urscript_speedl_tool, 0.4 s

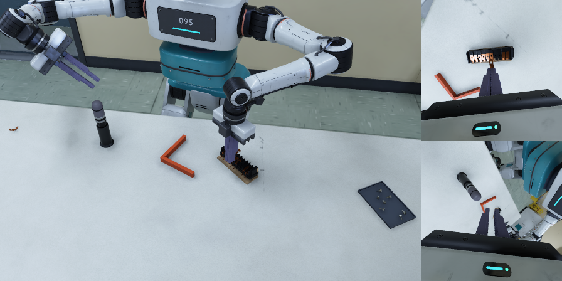R -358 699 963, 66 75 2, 63 -58 52, 14. L 61 885 821, -3 100 0, 67 3 -74, 0. Base. Camera 961, 0 70 71, 100 0 0

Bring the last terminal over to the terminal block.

speedl(in_tool([0.127, -0.126, -0.148, 0.30, 0.19, -0.43]), a=5) # right
rq_move(227) # right
speedl(in_tool([0.013, 0.024, 0.053, -0.04, 0.04, 0.11]), a=5) # left
rq_move(255) # left
set_base([0.000, 0.000, 0.000])
